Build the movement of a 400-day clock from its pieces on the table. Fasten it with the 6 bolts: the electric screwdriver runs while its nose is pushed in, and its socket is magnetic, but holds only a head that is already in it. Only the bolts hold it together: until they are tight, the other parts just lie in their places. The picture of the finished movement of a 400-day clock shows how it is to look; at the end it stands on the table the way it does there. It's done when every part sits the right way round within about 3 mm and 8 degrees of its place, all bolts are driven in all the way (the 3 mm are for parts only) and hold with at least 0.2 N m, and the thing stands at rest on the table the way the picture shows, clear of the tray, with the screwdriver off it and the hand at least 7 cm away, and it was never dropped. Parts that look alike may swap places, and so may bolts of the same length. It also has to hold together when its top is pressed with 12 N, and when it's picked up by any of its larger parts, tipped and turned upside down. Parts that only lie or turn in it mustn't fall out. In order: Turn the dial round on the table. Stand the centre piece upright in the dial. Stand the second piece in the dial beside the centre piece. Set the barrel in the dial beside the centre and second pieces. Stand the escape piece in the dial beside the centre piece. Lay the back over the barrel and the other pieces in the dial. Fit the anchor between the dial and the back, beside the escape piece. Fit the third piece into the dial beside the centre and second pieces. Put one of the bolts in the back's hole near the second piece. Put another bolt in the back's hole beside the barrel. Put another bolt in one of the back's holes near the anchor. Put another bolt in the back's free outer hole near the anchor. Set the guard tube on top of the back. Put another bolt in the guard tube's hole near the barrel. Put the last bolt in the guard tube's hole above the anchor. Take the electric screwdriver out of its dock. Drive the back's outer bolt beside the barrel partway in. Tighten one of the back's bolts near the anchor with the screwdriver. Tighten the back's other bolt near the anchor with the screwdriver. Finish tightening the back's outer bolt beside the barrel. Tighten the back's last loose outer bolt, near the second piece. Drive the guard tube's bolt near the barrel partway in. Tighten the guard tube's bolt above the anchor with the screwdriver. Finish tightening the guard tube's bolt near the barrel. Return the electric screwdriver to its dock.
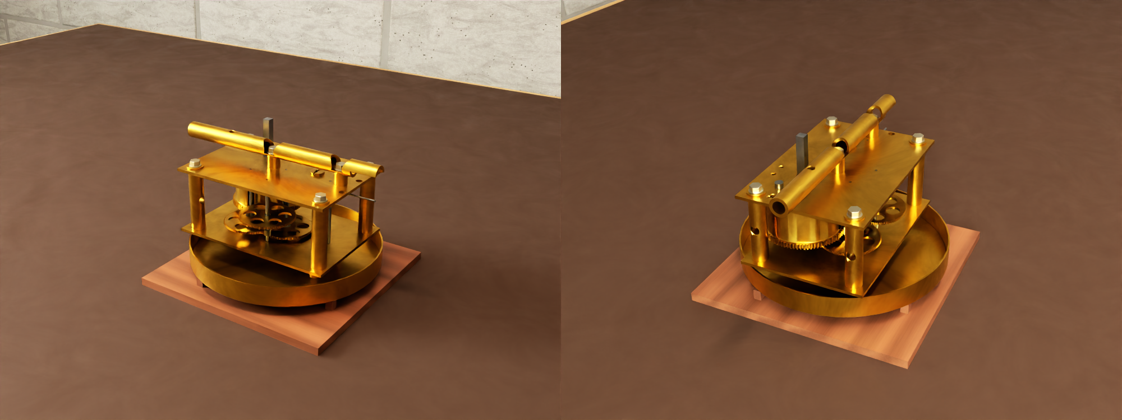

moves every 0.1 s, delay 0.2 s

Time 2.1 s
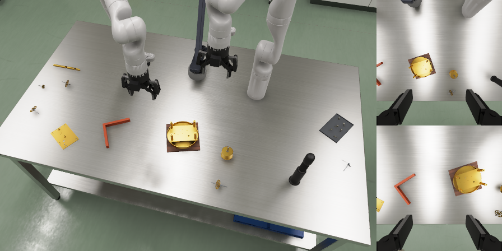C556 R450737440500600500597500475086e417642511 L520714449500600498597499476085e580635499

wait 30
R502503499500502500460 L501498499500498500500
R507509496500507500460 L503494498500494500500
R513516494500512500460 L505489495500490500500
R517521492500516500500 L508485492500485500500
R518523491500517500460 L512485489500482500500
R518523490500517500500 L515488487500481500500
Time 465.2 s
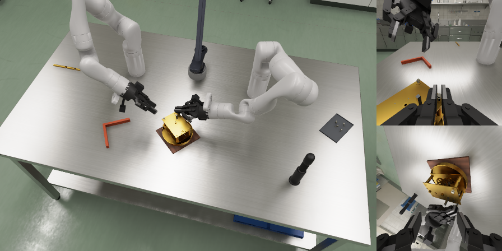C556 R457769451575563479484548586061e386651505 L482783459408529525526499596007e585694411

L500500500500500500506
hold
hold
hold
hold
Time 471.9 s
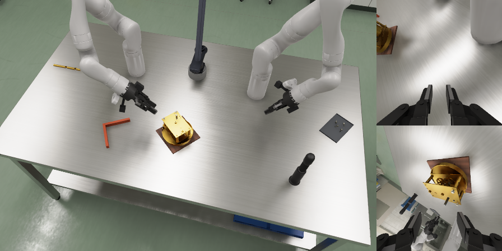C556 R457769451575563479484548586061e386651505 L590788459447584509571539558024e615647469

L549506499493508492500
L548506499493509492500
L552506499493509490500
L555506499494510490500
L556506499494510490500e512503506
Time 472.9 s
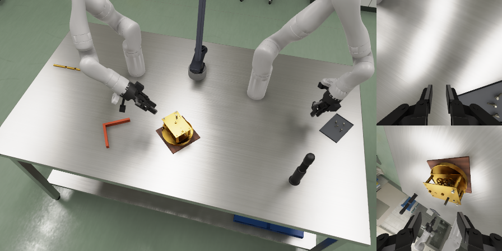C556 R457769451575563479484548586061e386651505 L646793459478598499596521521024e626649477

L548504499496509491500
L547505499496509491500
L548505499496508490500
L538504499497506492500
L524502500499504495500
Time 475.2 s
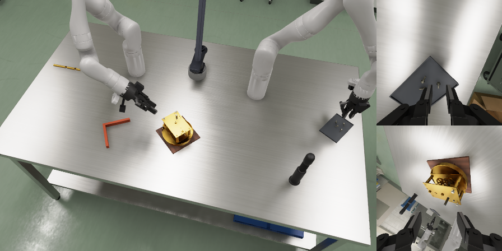C556 R457769451575563479484548586061e386651505 L682797459501600492600499498024e638655480

hold
L500500500500500500489
L500504500
L500508500
L499513500
L500515499
L499516499
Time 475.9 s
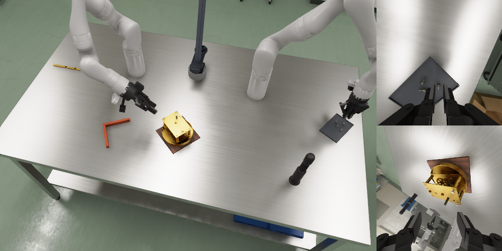C556 R457769451575563479484548586061e386651505 L682799459500600492600499498013e639656479

L499515499
L500510499
L499506500
L500502500
hold
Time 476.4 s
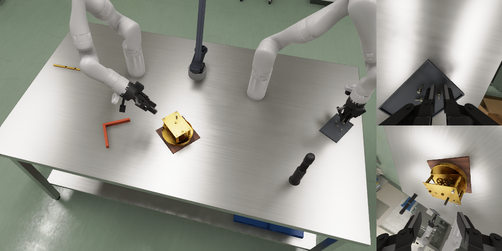C556 R457769451575563479484548586061e386651505 L681806459500600492600500498013e643660477

hold
L501500500
hold
hold
Le493501483
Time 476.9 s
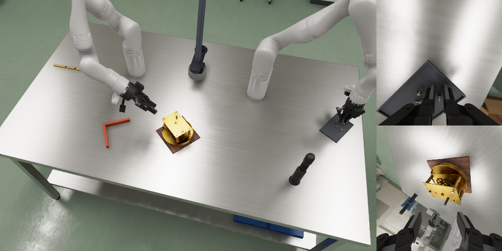C556 R457769451575563479484548586061e386651505 L681807459501600492600499498013e644660477

L500500500500500500487
hold
hold
hold
hold
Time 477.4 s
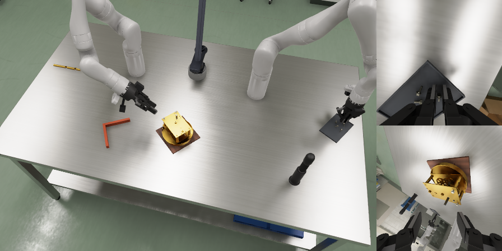C556 R457769451575563479484548586061e386651505 L682807459501600492600499498007e642660473

hold
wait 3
Le497501492
hold
hold
hold
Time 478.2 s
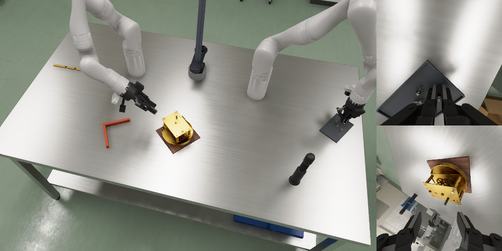C556 R457769451575563479484548586061e386651505 L682807459501600492600499498007e641660472

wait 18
L500497500
L500491500
L499484500500502500500
L497480501500505501500
L493477502500509502500
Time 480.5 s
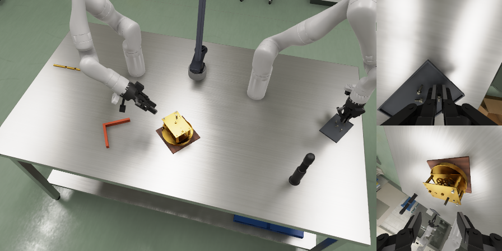C556 R457769451575563479484548586061e386651505 L682805459501600492600499498007e640660471

L488476504501513503500
L485475506501516504500
L483476506501518504500
L483476506500519504500
L481478506500519504500
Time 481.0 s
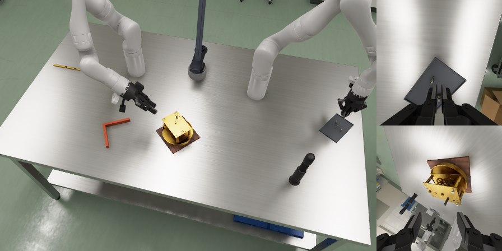C556 R457769451575563479484548586061e386651505 L677793461496600493598503479007e633653476

L481479506500518505500
L479480504499518505500
L478480503499518505500
L477480503499518505500
L477481503499518505500
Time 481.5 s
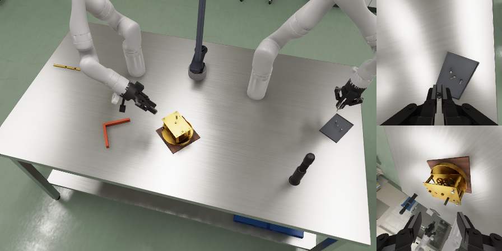C556 R457769451575563479484548586061e386651505 L667782463487599495585509448007e625647482

L477482503498518505500
L476483503497518505500
L475484503497518505500
L474485502497518505500
L475485501497518505500
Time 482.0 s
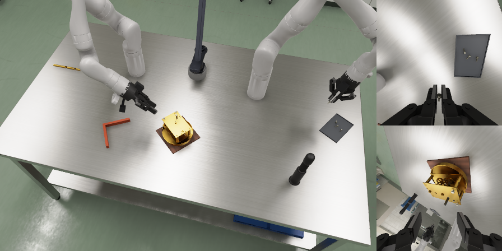C556 R457769451575563479484548586061e386651505 L655772465478597498563512423007e617643488

L475485501497517505500
L474486501497517505500
L473487500496517506500
L472488499495518506500
L472489499495518506500e491497510
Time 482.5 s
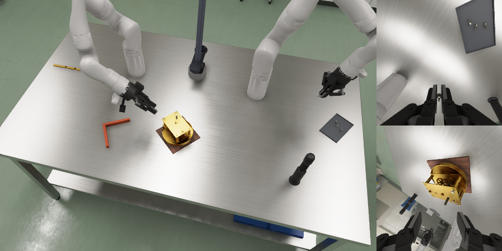C556 R457769451575563479484548586061e386651505 L642764465470595501534511407007e610640492

L472489500495517506500
L472489500495517506500
L472489499494517506500
L472490499494517506500
L472491499494517506500
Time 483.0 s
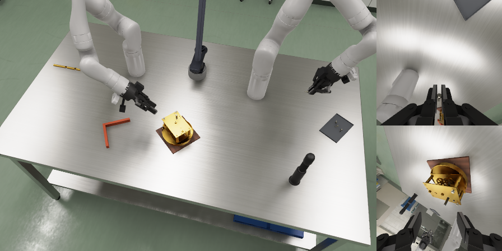C556 R457769451575563479484548586061e386651505 L628758465461592503501504400007e604638496

L471492498494516506500
L471493497493516507500
L472493497493516506500
L471493498493516507500
L471493498493516506500
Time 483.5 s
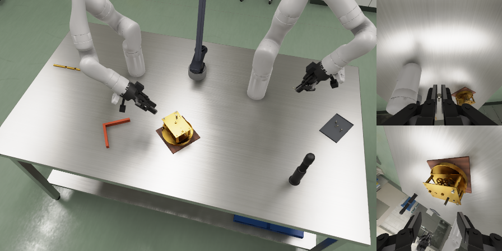C556 R457769451575563479484548586061e386651505 L613753463453588506471492405007e599637499

L472494497492516507500
L471494496492515507500
L471495496491515507500
L470495496491515507500
L470496497491515507500
